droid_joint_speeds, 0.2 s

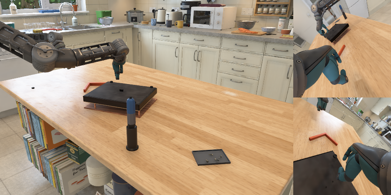R joints 47 33 -29 57 79 -78 -68, 644 -306 105, 2 3 -100, 37 93 4, 15, tips 18 26 106, 17 68 108, 7 43 74, -10 40 66. L joints 41 42 -59 107 69 -58 -22, 470 70 99, 0 -2 -100, -30 95 -2, 16, tips 18 -25 106, 17 -68 107, 6 -43 74, -10 -40 66. Torso joints 354. Base. Camera 74 -1481 521, 51 77 -38, 84 -55 -1

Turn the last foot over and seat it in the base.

[0.01, 0.00, 0.00, -0.01, 0.00, 0.00, -0.01, 0.84, 0.000, 0.000, 0.000, 0.000, 0.000, 0.000, 0.000, 0.000, 0.000, 0.000, 0.000, 0.000, -0.08, 0.08, -0.07, 0.12, 0.39, -0.09, -0.72, 0.84, 0.000, 0.000, 0.000, 0.000, 0.000, 0.000, 0.000, 0.000, 0.000, 0.000, 0.000, 0.000, 0.000, 0.000, 0.000, 0.00]
